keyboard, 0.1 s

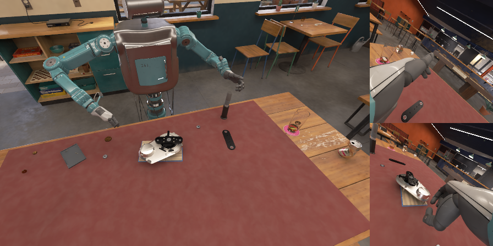R -377 694 663, 32 95 2, 74 -24 -63, 5, tips 18 32 107, 18 61 108, 6 44 74. L 260 550 828, -38 21 -90, -92 -2 39, 0, tips 64 -96 79, 23 -80 105, 5 -84 111. Base. Camera 850, 0 71 70, 100 -1 0

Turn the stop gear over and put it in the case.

R> x1 L> a6 r4 s16 i2 l1
